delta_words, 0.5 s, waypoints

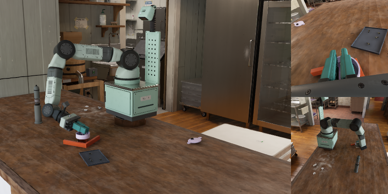R -287 523 1519, 85 30 -44, -47 1 -89, 11. Camera 597, 0 23 97, 100 -1 0

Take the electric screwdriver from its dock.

R left 12 up 18 near 9 tipaway 0
